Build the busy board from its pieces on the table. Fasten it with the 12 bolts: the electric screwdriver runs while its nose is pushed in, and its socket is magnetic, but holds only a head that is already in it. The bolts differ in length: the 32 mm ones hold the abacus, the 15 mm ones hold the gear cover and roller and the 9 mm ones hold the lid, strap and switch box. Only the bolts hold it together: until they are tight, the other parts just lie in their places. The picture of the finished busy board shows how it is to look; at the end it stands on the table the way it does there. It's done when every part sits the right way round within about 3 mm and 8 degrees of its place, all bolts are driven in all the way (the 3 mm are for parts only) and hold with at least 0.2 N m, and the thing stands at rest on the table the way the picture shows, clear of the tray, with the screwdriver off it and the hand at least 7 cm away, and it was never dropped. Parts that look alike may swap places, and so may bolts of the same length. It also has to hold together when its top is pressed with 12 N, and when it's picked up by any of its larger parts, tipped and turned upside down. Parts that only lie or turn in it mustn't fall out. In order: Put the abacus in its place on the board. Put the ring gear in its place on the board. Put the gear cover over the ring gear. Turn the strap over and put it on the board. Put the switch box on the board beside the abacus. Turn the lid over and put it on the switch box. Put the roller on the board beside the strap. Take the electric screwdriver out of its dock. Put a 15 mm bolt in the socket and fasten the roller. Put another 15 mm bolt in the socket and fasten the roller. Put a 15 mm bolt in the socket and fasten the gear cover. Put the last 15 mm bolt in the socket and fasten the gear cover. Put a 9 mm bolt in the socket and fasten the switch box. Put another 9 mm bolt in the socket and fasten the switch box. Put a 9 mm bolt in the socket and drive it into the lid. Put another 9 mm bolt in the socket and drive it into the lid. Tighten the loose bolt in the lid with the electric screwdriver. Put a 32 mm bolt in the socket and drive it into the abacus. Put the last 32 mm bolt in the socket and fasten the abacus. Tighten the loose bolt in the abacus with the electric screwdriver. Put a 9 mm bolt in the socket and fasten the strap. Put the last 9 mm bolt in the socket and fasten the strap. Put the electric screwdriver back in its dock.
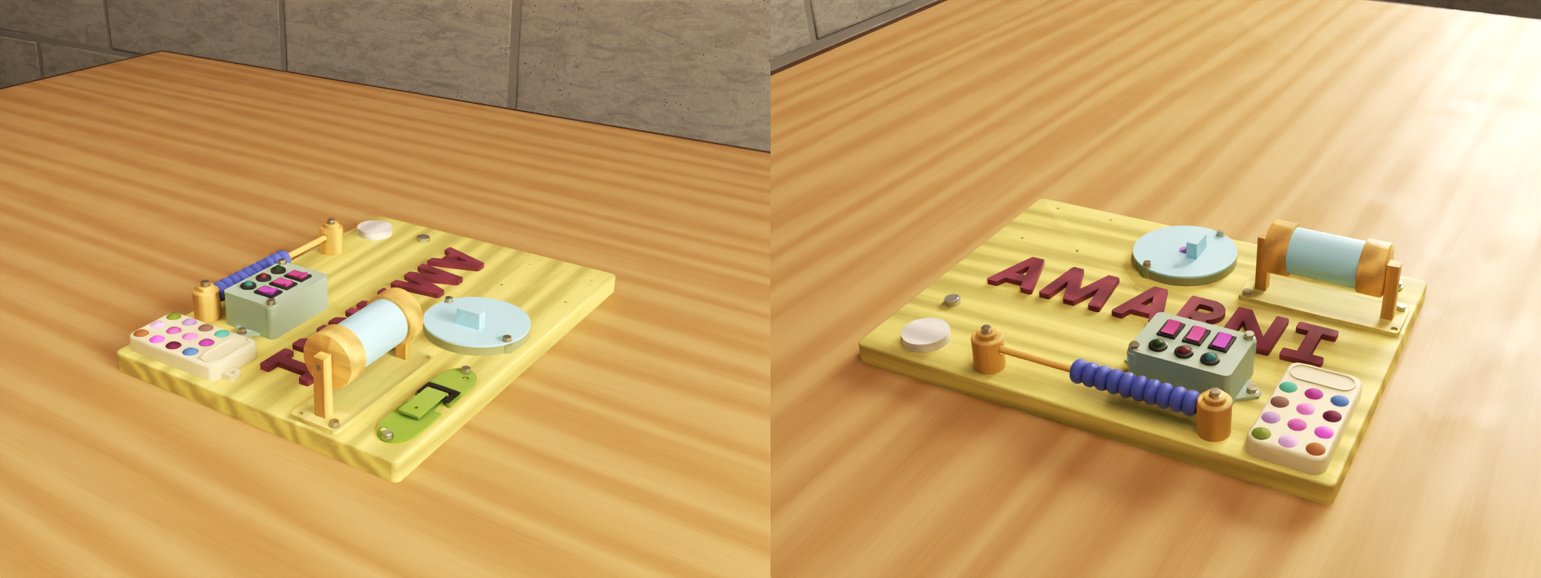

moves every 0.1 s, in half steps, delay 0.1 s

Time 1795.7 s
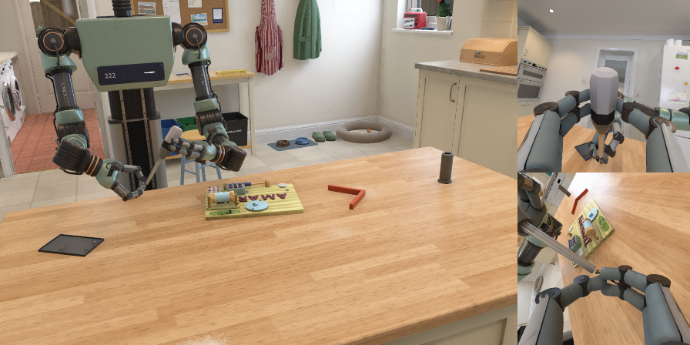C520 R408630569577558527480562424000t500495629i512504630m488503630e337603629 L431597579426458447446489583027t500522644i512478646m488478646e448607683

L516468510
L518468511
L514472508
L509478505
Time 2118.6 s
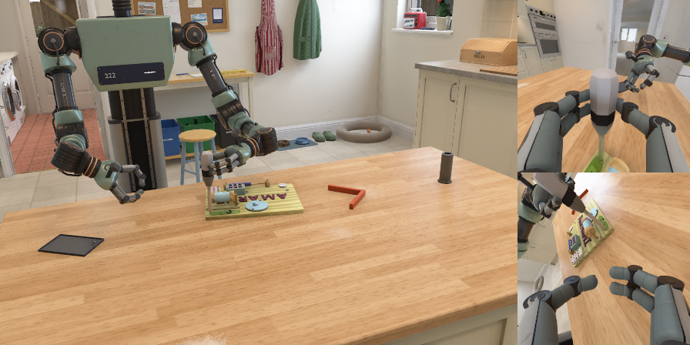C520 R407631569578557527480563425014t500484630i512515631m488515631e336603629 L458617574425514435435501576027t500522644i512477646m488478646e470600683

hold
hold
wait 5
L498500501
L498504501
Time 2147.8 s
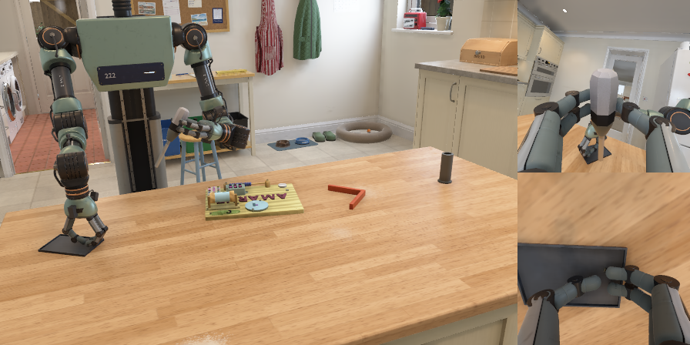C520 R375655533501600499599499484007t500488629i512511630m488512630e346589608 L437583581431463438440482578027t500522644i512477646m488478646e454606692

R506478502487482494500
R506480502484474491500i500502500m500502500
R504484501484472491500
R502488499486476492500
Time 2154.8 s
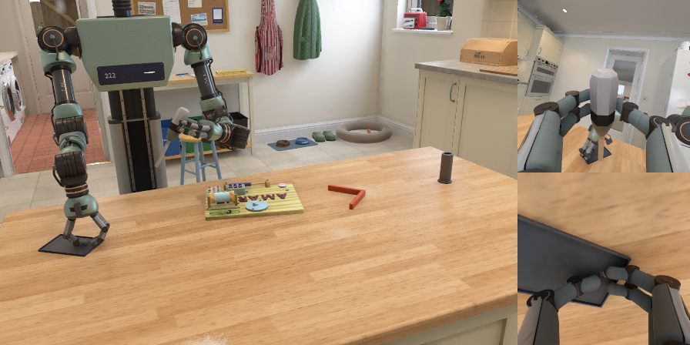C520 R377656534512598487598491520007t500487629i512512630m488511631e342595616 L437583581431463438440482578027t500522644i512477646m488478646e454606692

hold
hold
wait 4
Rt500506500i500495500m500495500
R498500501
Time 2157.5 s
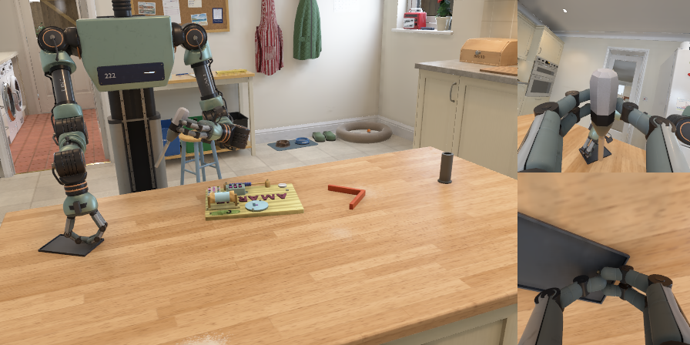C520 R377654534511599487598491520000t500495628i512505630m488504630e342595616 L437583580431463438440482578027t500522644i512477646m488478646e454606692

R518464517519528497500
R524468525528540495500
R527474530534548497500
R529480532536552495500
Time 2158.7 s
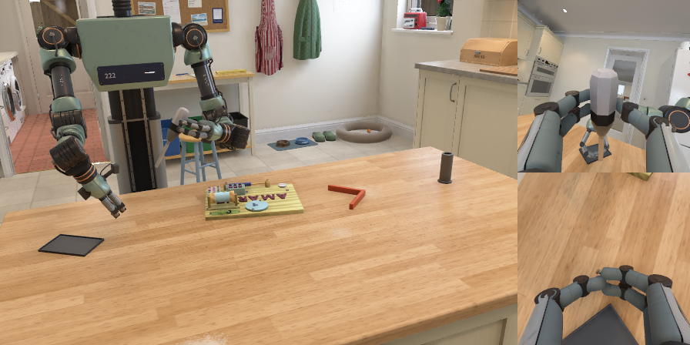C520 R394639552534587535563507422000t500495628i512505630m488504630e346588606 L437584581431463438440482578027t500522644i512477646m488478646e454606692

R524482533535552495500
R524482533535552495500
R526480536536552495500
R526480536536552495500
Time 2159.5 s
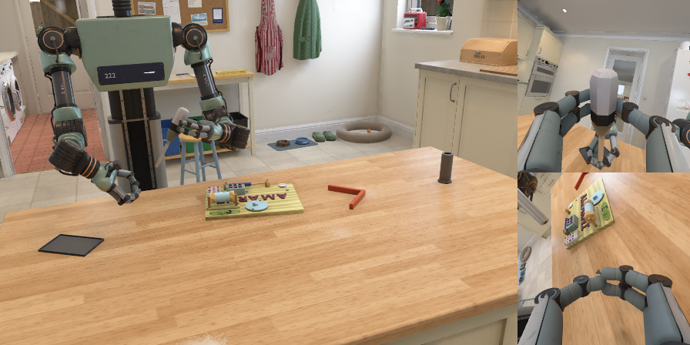C520 R405631566570564534495551414000t500495628i512505630m488504630e339599621 L437583581431463438440482578027t500522644i512477646m488478646e454606692

R515486523522532495500
R507492512513518497500
Ri500499500
hold
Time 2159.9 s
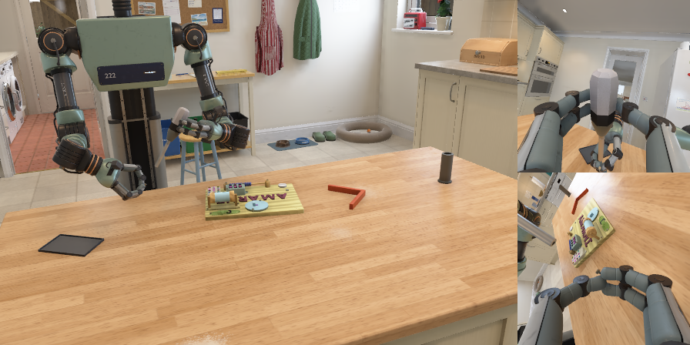C520 R408630570577558527480563425000t500495628i512505630m488504630e337603630 L437583581431463438440482578027t500522644i512477646m488478646e454606692

hold
hold
Rm500498499
hold
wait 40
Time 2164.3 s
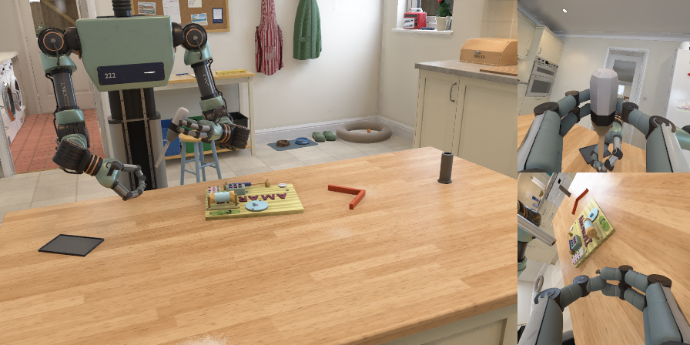C520 R408630570577558528480563425000t500495628i512504630m488504630e337603630 L437583581431463438440482578027t500522644i512477646m488478646e454606692

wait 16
L496502501498500501500
L492518500495502505500
L488532497493504511500
L485542494490504514500
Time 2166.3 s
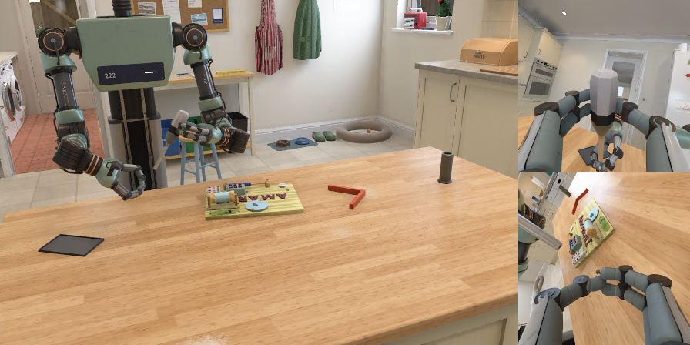C520 R408630570577558527480563425000t500495628i512504630m488504630e337603630 L436586580431460440441483579027t500522644i512477646m488478646e453607691

L483542493491502512500
L485532496494502507500
L486520498
L492506500
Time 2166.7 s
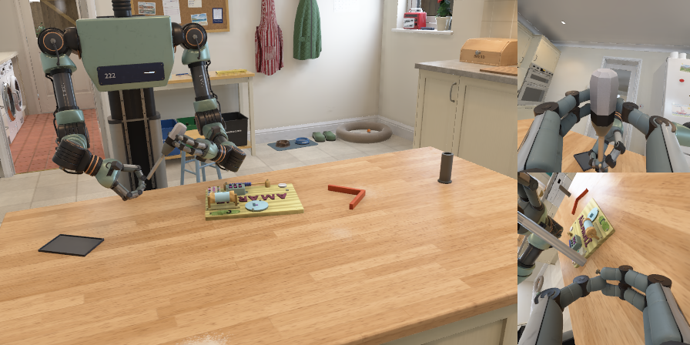C520 R408630569577558527480563425000t500495628i512504630m488504630e337603630 L433595579433451443444483581027t500522644i512477646m488478646e447607686

hold
hold
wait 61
L499498504
L499500504
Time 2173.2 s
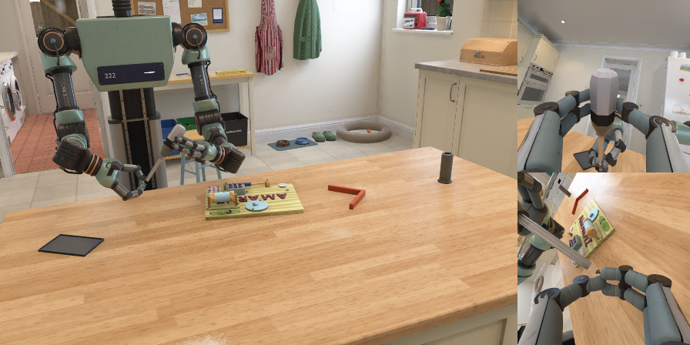C520 R408630570577558528480563425000t500495628i512504630m488504630e337603630 L433595579433452443444483581027t500522644i512477646m488478646e447607685

L499502504
R498496501 L498502501
L498502501
hold
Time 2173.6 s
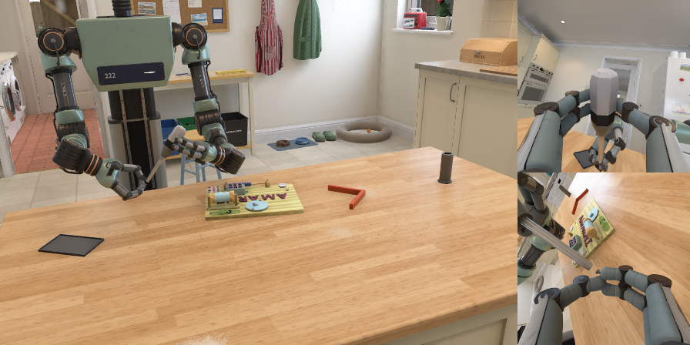C520 R408630570577558528480563425000t500495628i512504630m488504630e337603630 L433596579433452443444482581027t500522644i512477646m488478646e447607685

L498500501
L496500501
R499498502 L496500501
L496500501
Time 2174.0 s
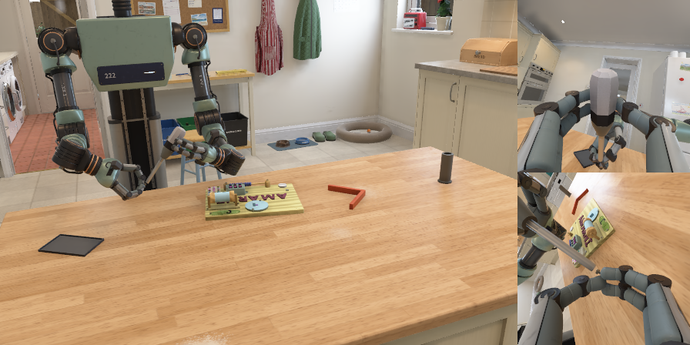C520 R408629570577558528480563425000t500495628i512504630m488504630e337603630 L433597579433452443444483581027t500522644i512477646m488478646e447607685

L496500501
L496500501
L496500501
L496500501
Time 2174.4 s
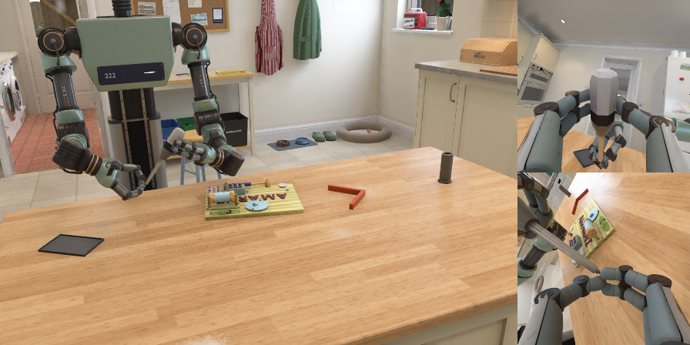C520 R408629570577558528480563425000t500495628i512504630m488504630e337603630 L432598579433452443444483581027t500522644i512477646m488478646e446607684

Rt500502499 L496500501
Ri500499499
L498500501
hold
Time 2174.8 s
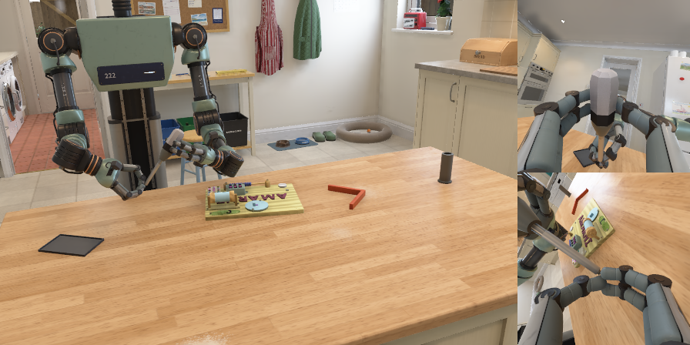C520 R408630570577558528480563425000t500495628i512505630m488504630e337603630 L432599579433452443444483581027t500522644i512477646m488478646e446607684

hold
Rt500501500
L497496503
L499492504
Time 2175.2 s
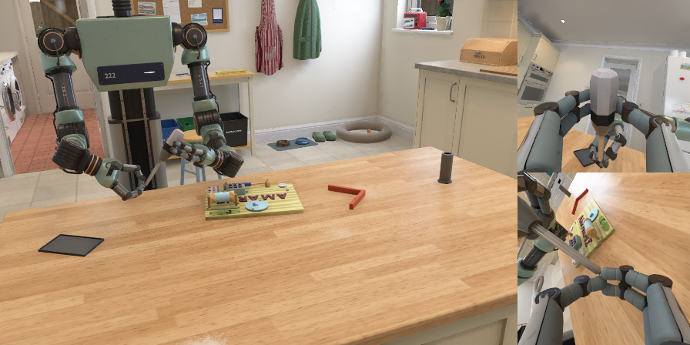C520 R408630570577558528480563425000t500495628i512505630m488504630e337603630 L432599578433452443444483581027t500522644i512477646m488478646e446607684

L503490503
L503490503
L501492502
hold
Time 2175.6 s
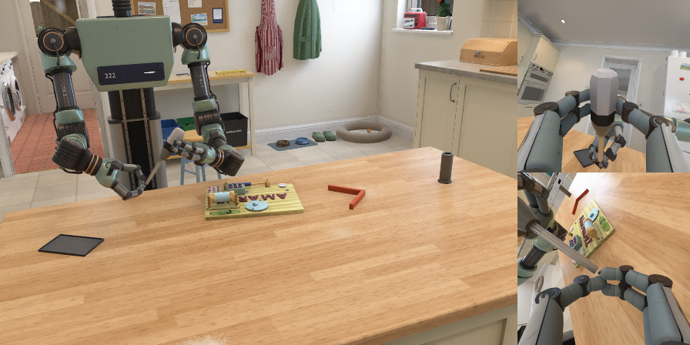C520 R408629570577557528480563425000t500495628i512505630m488504630e337603630 L432598579433452443444483581027t500522644i512477646m488478646e446607684

hold
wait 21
L503490503
L509482506
L516474509
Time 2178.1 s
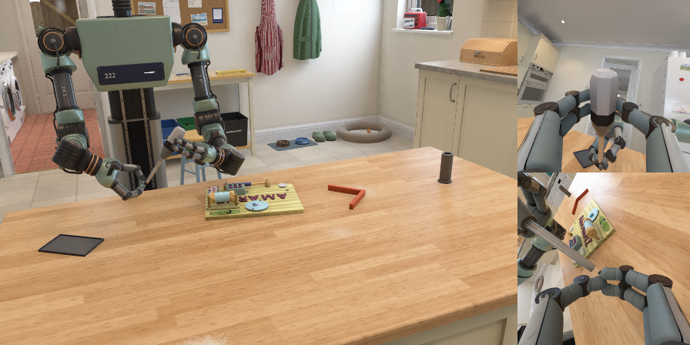C520 R408629569577558528480563425000t500495628i512505630m488504630e337603630 L433597579433452443444483581027t500522644i512477646m488478646e446607685

L520468510
L518468509
L514474508
L509482506
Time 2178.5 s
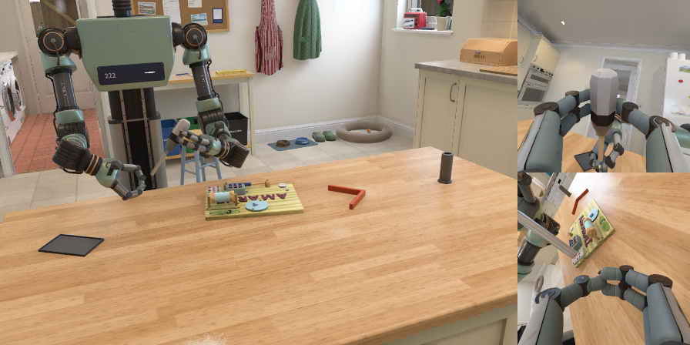C520 R408629570577558528480563425000t500495628i512505630m488504630e337603630 L437591581433452443444483581027t500522644i512477646m488478646e450607687

L501492502
hold
R499498502
hold
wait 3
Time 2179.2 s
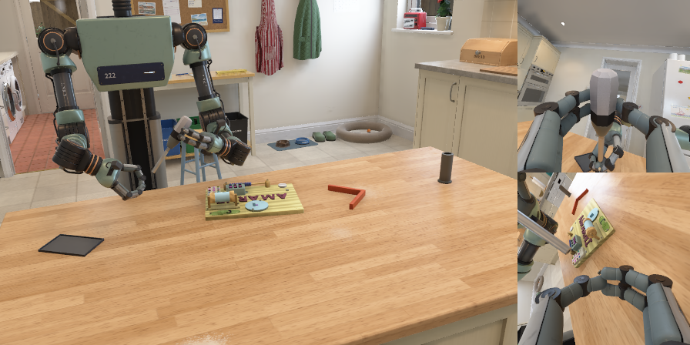C520 R408629570577558528480563425000t500495628i512505630m488504630e337603630 L438590581433452443444483581027t500522644i512477646m488478646e451607688

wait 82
L496500499499500502500
L493508494501500504500
L489516487505502505500
L486522484505502505500
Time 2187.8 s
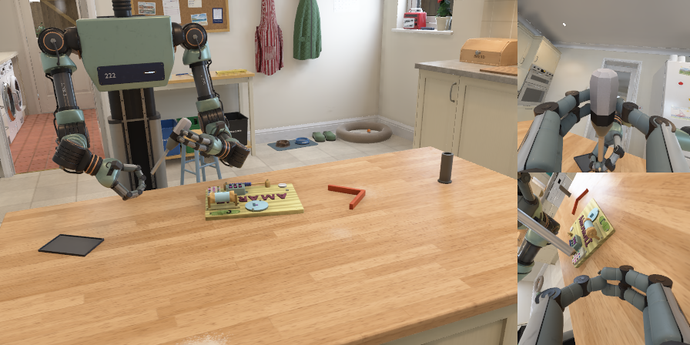C520 R408629570577558528480563425000t500495628i512505630m488504630e337603630 L437591580434451443444481581027t500522644i512477646m488478646e450607687

L483520485505502505500
L486516492
L488510497
hold
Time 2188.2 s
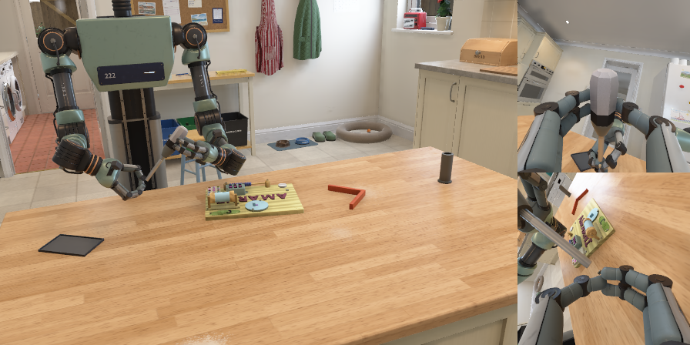C520 R408630569577558528480563425000t500495628i512505630m488504630e337603630 L434596577435451442446477581027t500522644i512477646m488478646e447607683

hold
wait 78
L499498504
L499500504
L499502504
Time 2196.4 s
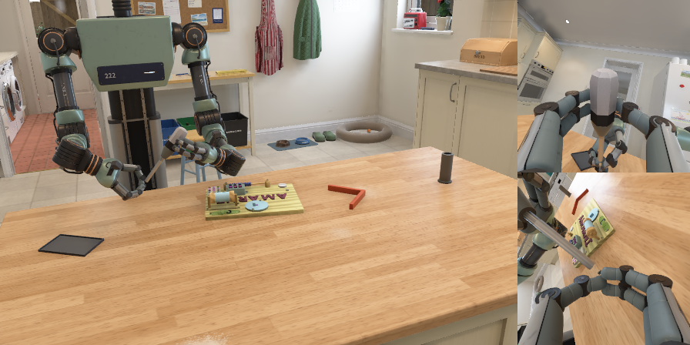C520 R408629570577558528480563425000t500495628i512505630m488504630e337603630 L434597577435451442446477581027t500522644i512477646m488478646e447607683

L499502504
L499502504
L497502503
hold
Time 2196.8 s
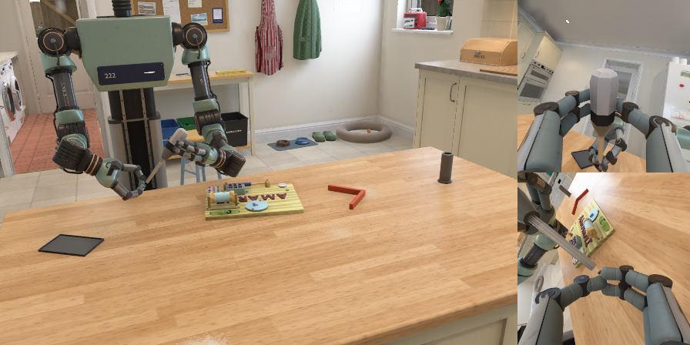C520 R408629570577558528480563425000t500495628i512505630m488504630e337603630 L434598577435451442446477581027t500522644i512477646m488478646e447607683

L496500501
L496500501
L496500501
L496500501
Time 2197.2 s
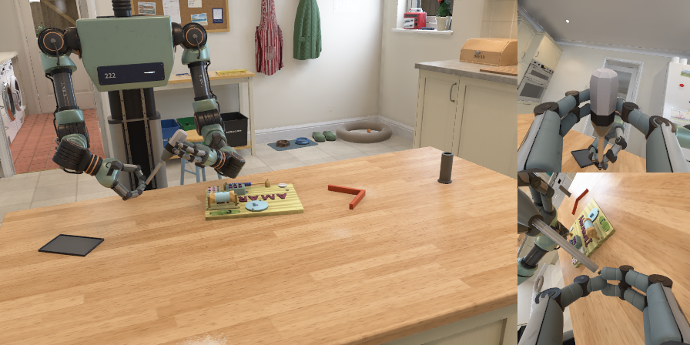C520 R408629570577558528480563425000t500495628i512505630m488504630e337603630 L434599577435451442446477581027t500522644i512477646m488478646e447607683

L496500501
L496500501
hold
L496498501
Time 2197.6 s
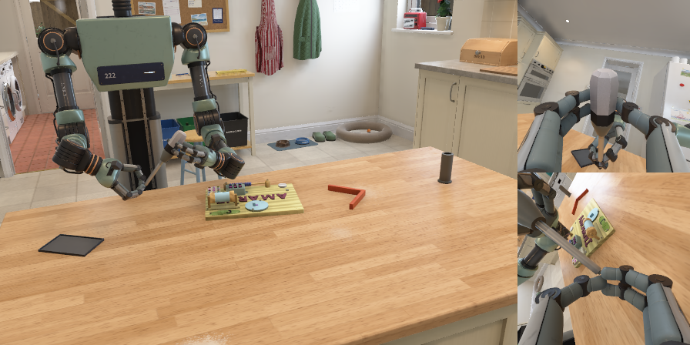C520 R408629570577558528480563425000t500495628i512505630m488504630e337603630 L433599577435451442446477581027t500522644i512477646m488478646e446607682

L496500501
hold
R499498502 L498500501
L497500503
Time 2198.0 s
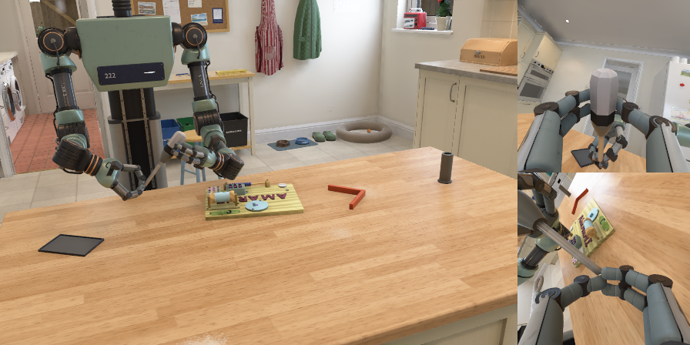C520 R408630570577558528480563425000t500495628i512505630m488504630e337603630 L433600577435451442446477581027t500522644i512477646m488478646e446607682

hold
L498496501
L499494502
L501492502
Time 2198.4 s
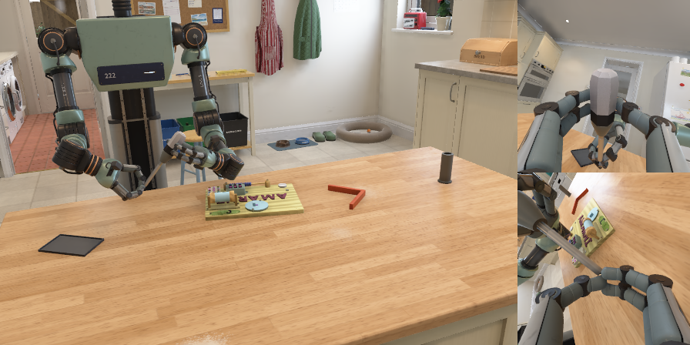C520 R408630570577558528480563425000t500495628i512505630m488504630e337603630 L433600577435451442446477581027t500522644i512477646m488478646e446607682

L505490503
hold
hold
L499494502
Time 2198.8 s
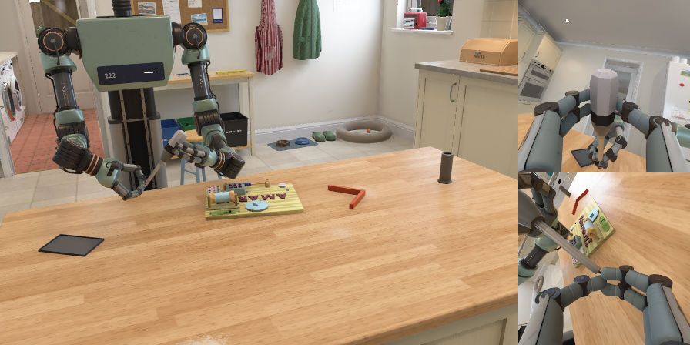C520 R408629570577557528480563425000t500495628i512505630m488504630e337603630 L433599577435451442446477581027t500522644i512477646m488478646e446607683

hold
R498498501
hold
hold
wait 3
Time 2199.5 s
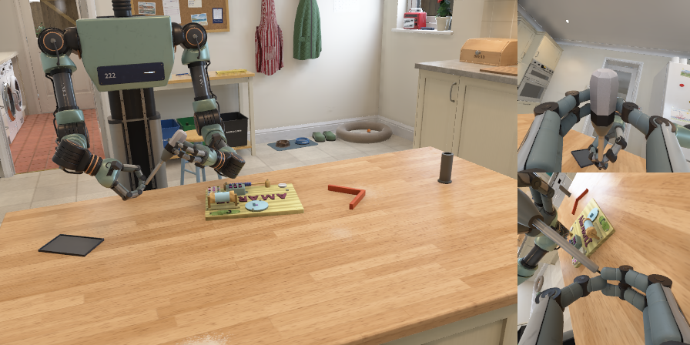C520 R408630569577558528480563425000t500495628i512505630m488504630e337603630 L434599577435451442446477581027t500522644i512477646m488478646e447607683

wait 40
R499500502t500499500i500501500m500501500 L499496502
Rt500495501i500505501m500505501 L501494502
R498502501t500490502i500509501m500510501 L514484504501498498500
R494506500t500490501i500509501m500510501 L530472506502498494500
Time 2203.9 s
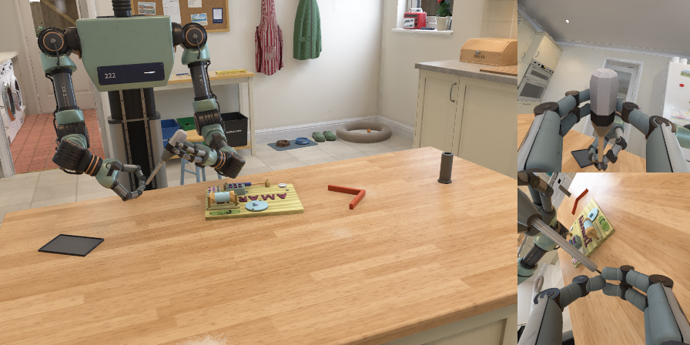C520 R408630569577557528480563425000t500492629i512507630m488506630e337603629 L434598577435451442446477581027t500522644i512477646m488478646e447607683

R494506500m500507500 L554474506507496483500
L578484502512490470500
L591488500516486463500
Ri500501500 L596488499517486459500
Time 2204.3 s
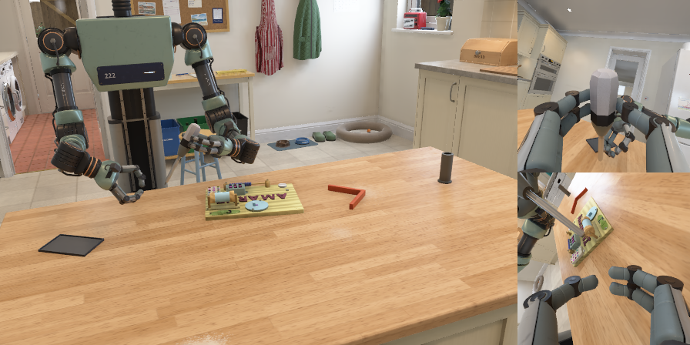C520 R407631569577558528480563425013t500484630i512514631m488515631e336603629 L448595577431466436438481576027t500522644i512477646m488478646e458605687

L595488501518486457500
L593490500518486457500
L591504500517486459500
L582524501514488464500
